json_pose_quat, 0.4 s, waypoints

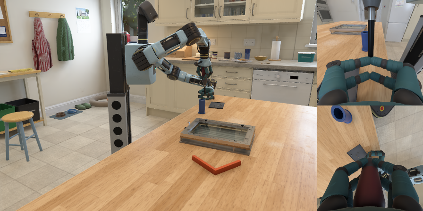R 448 116 210, 8 20 -98, -66 74 10, 7, tips 19 -12 129, 19 11 129, -19 10 128, -19 -11 129. L 459 138 62, -36 -90 -24, -93 38 0, 0, tips 19 6 108, 19 -4 108, -19 -7 109, -19 7 109. Base. Camera 198 -1501 485, -4 96 -28, 100 3 -1
{"right": {"position": [0.448, 0.116, 0.210], "rotation": [0.071, -0.349, 0.931, 0.080], "gripper": 0.007, "thumb": [0.019, -0.012, 0.129], "index": [0.019, 0.011, 0.129], "middle": [-0.019, 0.010, 0.128], "ring": [-0.019, -0.011, 0.129]}, "left": {"position": [0.459, 0.138, 0.062], "rotation": [0.511, 0.440, -0.654, 0.344], "gripper": 0.000, "thumb": [0.019, 0.006, 0.108], "index": [0.019, -0.004, 0.108], "middle": [-0.019, -0.007, 0.109], "ring": [-0.019, 0.007, 0.109]}, "base": [0.000, 0.000, 0.000]}

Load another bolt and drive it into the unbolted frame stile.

{"right": {"rotation": [0.072, -0.349, 0.931, 0.079], "gripper": 0.000, "thumb": [0.017, -0.002, 0.125], "index": [0.022, -0.008, 0.119], "middle": [-0.016, -0.006, 0.119], "ring": [-0.016, 0.008, 0.118]}, "left": {"position": [0.460, 0.138, 0.062], "gripper": 0.020, "thumb": [0.019, 0.017, 0.109], "index": [0.019, -0.019, 0.109], "middle": [-0.019, -0.016, 0.108], "ring": [-0.019, 0.016, 0.108]}, "base": [0.000, 0.000, 0.001]}
